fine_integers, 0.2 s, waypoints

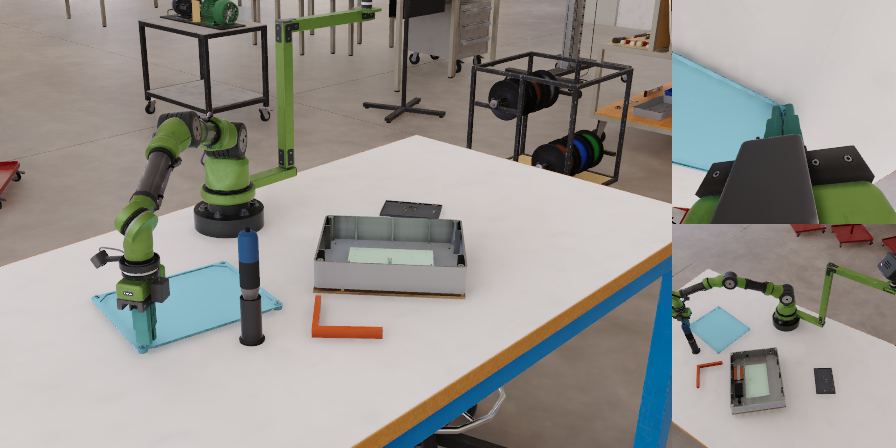R 360 -472 35, -1 -1 -100, 50 -86 0, 6. Camera 1523 -1155 803, -65 65 -39, 71 71 0
36036,-47158,3500,30292,8201,-147,603

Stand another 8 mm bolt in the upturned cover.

36051,-47194,3219,30287,8199,-153,363
